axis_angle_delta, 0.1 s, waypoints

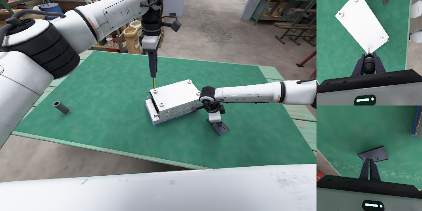R 392 -367 42, -13 -54 -83, 97 -22 -1, 6. L 571 -6 274, 0 -1 -100, -98 22 0, 30. Base. Camera 143 -4 593, 58 -3 -81, -5 -100 0

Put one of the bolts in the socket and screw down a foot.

right position: 0.0 0.0 -0.5; gripper: 0.0
left position: 0.0 -0.1 0.1; rotation: -0.57 -0.57 -0.60 0.4; gripper: 0.0
base: 0.0 0.0 0.0
